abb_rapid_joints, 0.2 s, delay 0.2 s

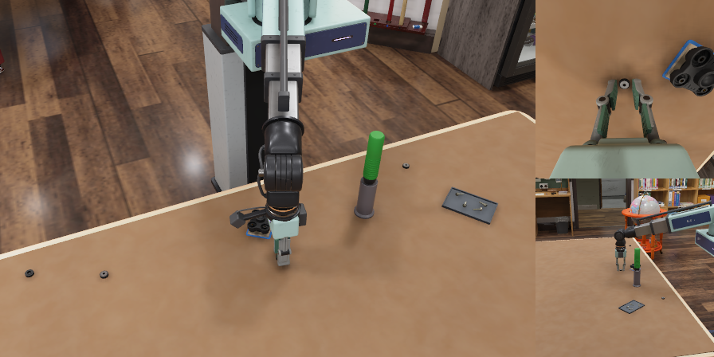R joints 24 74 81 83 1 -74 77, 598 -247 17, 0 1 -100, -98 20 0, 25. Torso joints 685. Base. Camera 1267 -573 879, -69 30 -66, 40 92 0
MoveAbsJ [24.5,74.1,80.6,82.9,0.8,-73.7,77.1], vmax, fine, tool0;
g_MoveTo 24.7;
Set_torso [685.0];
Set_base [0.0,0.0,0.0];

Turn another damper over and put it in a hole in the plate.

MoveAbsJ [25.4,74.1,81.3,83.6,0.8,-73.8,76.1], vmax, fine, tool0;
